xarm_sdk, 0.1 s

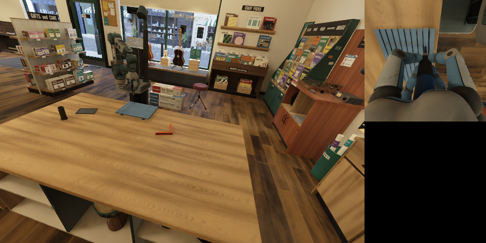R 341 223 182, 0 -1 -100, -72 70 -1, 25, tips 0 -23 156, 23 0 155, 0 22 156, -21 0 156. Base. Camera 1580 959 695, -84 -16 -51, -24 96 10
arm.set_servo_cartesian([341.3, 223.0, 182.3, -179.6, -0.3, -134.1])
arm.set_gripper_position(134)
arm.move_thumb(0.0, -22.7, 155.6)
arm.move_index(22.8, 0.0, 155.1)
arm.move_middle(0.0, 21.7, 156.1)
arm.move_ring(-21.3, 0.0, 155.9)
base.move(0.0, 0.0, 0.0)

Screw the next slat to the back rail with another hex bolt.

arm.set_servo_cartesian([340.3, 218.1, 182.2, -179.6, -0.3, -134.1])
arm.set_gripper_position(56)
arm.move_thumb(-1.0, -7.7, 148.6)
arm.move_index(-3.2, -1.0, 140.1)
arm.move_middle(-6.0, -2.3, 142.1)
arm.move_ring(6.7, -1.0, 138.9)
